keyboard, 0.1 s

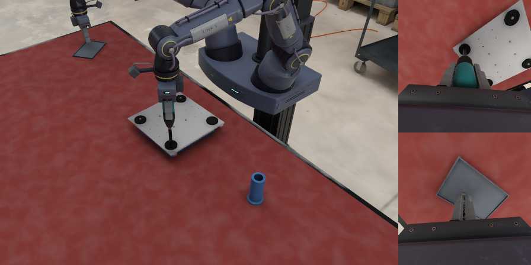R -504 830 1555, 7 100 -4, 43 -7 -90, 2. L -85 690 861, 0 100 0, -4 0 100, 35. Base. Camera 872, 0 67 74, 100 0 0

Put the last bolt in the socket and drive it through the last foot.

R> d8 r4 s10 k1 e2 l3 x2 L> x34
